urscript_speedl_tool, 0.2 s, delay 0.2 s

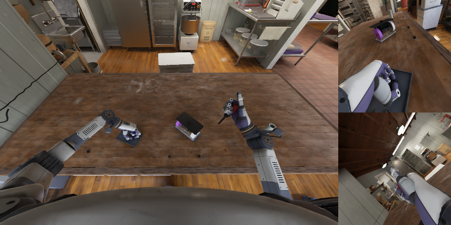R 237 380 335, -95 -21 22, 28 -28 92, 0, tips 66 95 80, 22 46 79, 5 37 68, -11 36 66, -29 46 73. L -235 699 324, 10 93 -36, -96 -1 -29, 2, tips 17 -35 106, 18 -59 108, 7 -43 74, -10 -41 66, -21 -40 59. Base. Head 0 52. Camera 699, 0 79 61, 100 0 0

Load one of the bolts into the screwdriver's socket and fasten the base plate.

speedl(in_tool([0.000, 0.000, 0.000, 0.00, 0.00, 0.00]), a=5) # right
rq_move(255) # right
set_thumb([0.000, 0.000, 0.000]) # right
set_index([0.000, 0.000, 0.000]) # right
set_middle([0.000, 0.000, 0.000]) # right
set_ring([0.000, 0.000, 0.000]) # right
set_little([0.000, 0.000, 0.000]) # right
speedl(in_tool([-0.002, 0.000, 0.004, 0.00, 0.00, 0.00]), a=5) # left
rq_move(255) # left
set_thumb([0.001, -0.009, -0.006]) # left
set_index([0.000, 0.005, 0.000]) # left
set_middle([0.000, 0.000, -0.005]) # left
set_ring([0.000, 0.000, -0.010]) # left
set_little([0.000, 0.000, -0.010]) # left
set_base([0.000, 0.000, 0.00])
set_head([0.00, 0.00])
